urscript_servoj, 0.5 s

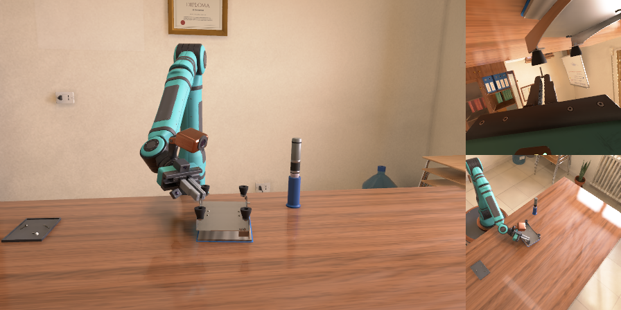R joints 42 -3 129 106 43 -126, 636 -318 120, 96 3 -29, -3 100 0, 6. Base. Camera 1427 -802 418, -78 58 -21, 59 80 2
servoj([0.7333, -0.0507, 2.2579, 1.8466, 0.7491, -2.1997])
rq_move(241)
set_base([0.000, 0.000, 0.0000])

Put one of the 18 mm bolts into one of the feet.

servoj([0.7326, -0.0422, 2.2655, 1.8611, 0.7520, -2.2209])
rq_move(254)
